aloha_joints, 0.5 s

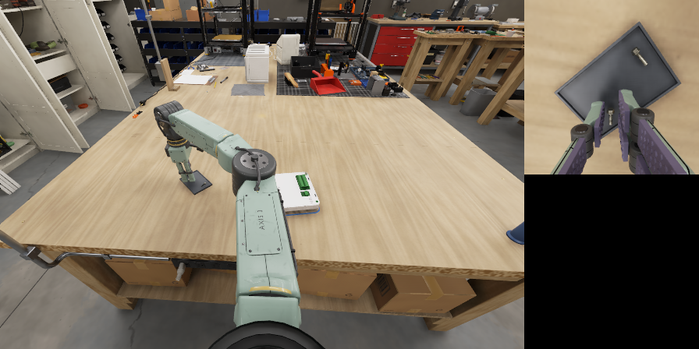R joints -1 91 -86 53 -92 94 137, 824 308 32, -1 0 -100, -99 -12 1, 15. Torso joints 587. Base. Camera 240 4 564, 75 3 -66, 5 -100 0
[-0.010, 1.585, -1.494, 0.933, -1.606, 1.646, 2.396, 0.12, 0.587, 0.000, 0.000, 0.000]

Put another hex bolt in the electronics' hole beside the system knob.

[-0.016, 1.579, -1.497, 0.911, -1.608, 1.635, 2.334, 0.12, 0.587, 0.000, 0.000, 0.000]
